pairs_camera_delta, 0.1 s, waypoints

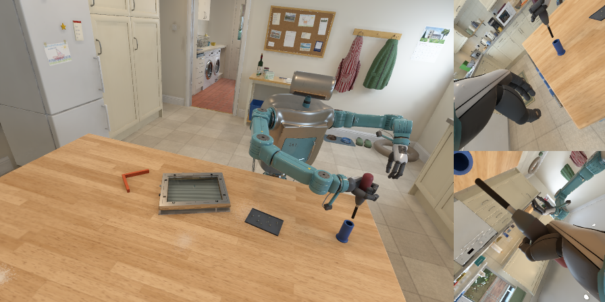R 547 156 820, 82 35 -46, 57 -34 75, 0, tips 35 62 104, 19 35 71, 6 34 71. L 763 104 1093, -10 87 48, 18 -46 87, 30, tips 15 -24 124, 24 -70 125, 7 -69 125. Base. Camera 1501, 10 -87 -48

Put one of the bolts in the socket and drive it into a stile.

R: position x=+0 y=+0 z=+1 rotation rx=+0.4 ry=+0.7 rz=+0.0 thumb thumb_x=-1 thumb_y=+3 thumb_z=-2 index index_x=+1 index_y=+12 index_z=-16 middle middle_x=+0 middle_y=+9 middle_z=-16 | L: position x=+0 y=+0 z=+0 grip=-1 thumb thumb_x=+0 thumb_y=+1 thumb_z=+0 index index_x=+0 index_y=+0 index_z=+1 middle middle_x=+0 middle_y=+0 middle_z=+0 | base forward=-15 left=-32 turn_left=-4.9
